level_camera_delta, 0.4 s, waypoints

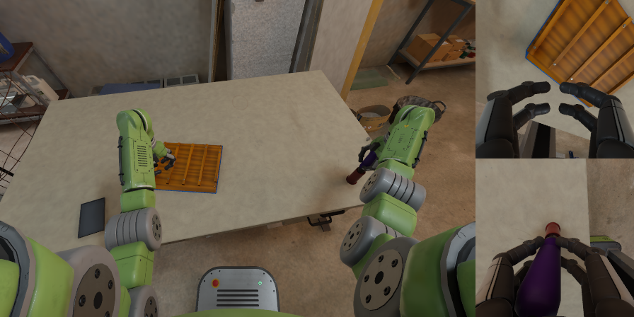R 531 687 429, -2 100 -2, 0 -2 -100, 17, tips 19 -23 146, 18 9 145, -18 9 145, -18 -24 146. L -302 674 407, 0 100 0, 82 0 57, 12, tips 19 14 131, 18 -14 131, -18 -14 131, -18 14 131. Base. Head 0 56. Camera 1586, 0 83 56, 100 0 0

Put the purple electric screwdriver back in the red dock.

R500499500500500500556t499479500i500533501m500533501r500480500 L500500500500500500499t500499501i500500500m500500500r500500500 B500500500
